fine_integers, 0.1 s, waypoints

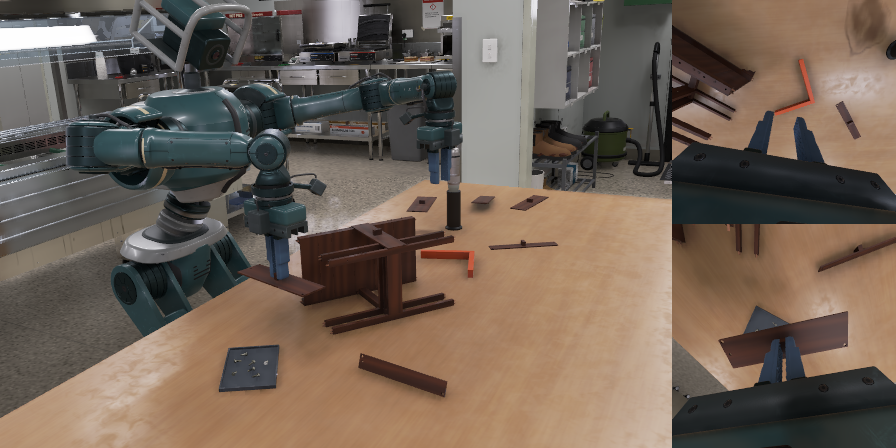R 512 -346 184, 0 -1 -100, 97 -23 0, 7. L 566 213 225, 0 0 -100, 25 97 0, 30. Base. Camera 1186 -1207 595, -52 80 -29, 85 53 -5
51172,-34567,18356,24603,19446,-49,684,56568,21316,22521,3891,31164,32,2984,0,0,0

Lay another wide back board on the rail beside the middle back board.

51275,-31674,19140,24521,19624,-28,1,56652,21367,22621,3894,31164,14,2984,-10,-4,-1
